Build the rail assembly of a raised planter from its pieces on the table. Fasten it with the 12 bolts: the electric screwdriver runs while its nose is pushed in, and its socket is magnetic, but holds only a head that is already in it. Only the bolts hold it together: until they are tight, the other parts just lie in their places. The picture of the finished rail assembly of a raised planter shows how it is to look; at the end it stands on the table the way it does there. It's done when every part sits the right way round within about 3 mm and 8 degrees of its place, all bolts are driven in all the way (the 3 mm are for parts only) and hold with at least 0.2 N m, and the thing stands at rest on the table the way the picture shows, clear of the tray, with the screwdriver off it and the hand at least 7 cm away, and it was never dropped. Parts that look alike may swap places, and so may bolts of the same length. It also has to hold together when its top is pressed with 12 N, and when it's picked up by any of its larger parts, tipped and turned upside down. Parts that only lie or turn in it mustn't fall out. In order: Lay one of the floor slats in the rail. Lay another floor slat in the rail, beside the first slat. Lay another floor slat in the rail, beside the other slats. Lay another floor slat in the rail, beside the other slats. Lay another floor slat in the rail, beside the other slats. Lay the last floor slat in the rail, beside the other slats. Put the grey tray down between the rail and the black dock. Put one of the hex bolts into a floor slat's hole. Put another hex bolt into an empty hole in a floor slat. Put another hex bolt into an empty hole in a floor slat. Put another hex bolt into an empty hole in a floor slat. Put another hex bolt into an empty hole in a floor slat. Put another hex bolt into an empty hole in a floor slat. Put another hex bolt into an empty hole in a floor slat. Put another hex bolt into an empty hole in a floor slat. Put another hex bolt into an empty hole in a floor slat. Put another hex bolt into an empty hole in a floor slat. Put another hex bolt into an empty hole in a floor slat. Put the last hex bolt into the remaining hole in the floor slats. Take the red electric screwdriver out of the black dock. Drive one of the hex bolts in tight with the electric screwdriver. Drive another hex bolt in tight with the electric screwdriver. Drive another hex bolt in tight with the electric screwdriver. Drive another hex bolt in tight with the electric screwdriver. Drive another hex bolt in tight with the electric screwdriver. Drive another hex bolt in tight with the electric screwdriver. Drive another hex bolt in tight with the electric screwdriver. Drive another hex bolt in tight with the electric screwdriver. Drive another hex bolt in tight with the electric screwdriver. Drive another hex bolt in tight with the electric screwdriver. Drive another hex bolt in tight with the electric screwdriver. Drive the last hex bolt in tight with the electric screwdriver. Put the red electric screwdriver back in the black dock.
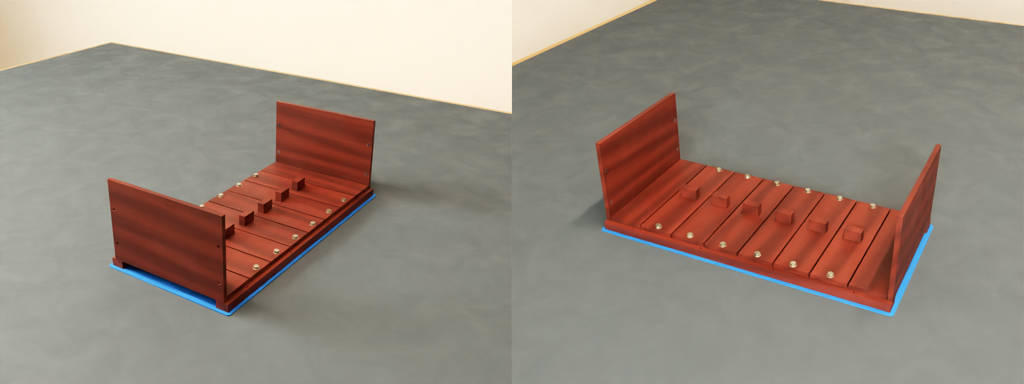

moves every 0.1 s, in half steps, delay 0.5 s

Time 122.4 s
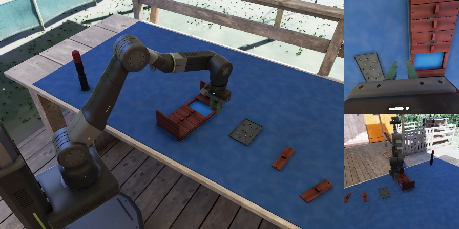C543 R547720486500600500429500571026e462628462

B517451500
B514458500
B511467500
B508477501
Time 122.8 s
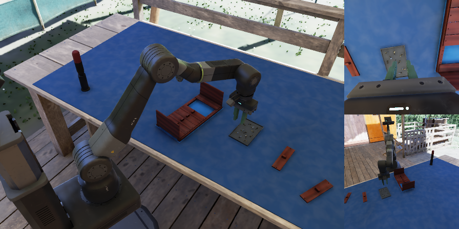C543 R571720469500600500429499571026e485628446

B504487500
hold
hold
hold
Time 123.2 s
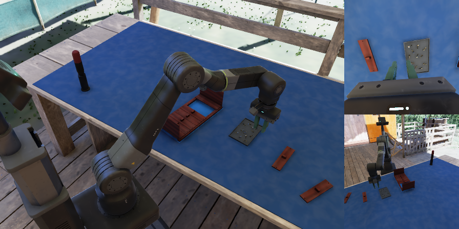C543 R588720457499600500429499571026e504628433

hold
hold
hold
hold
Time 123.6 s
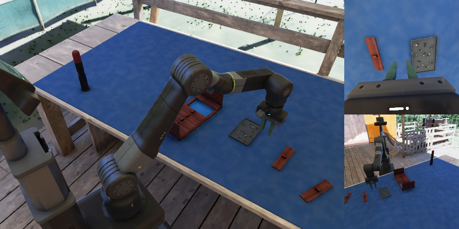C543 R592720454500600500429499571026e510628428

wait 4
R500498497500494500500
R504500493500486500500
R508502488500474500500
R512504484501462499500
R515504481501456499500
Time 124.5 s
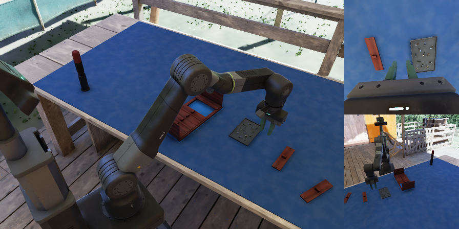C543 R592720454500600500429500571026e510628429

R516506477500452500500
R516506477499450499500
R518506478500450497500
R518504478501450499500
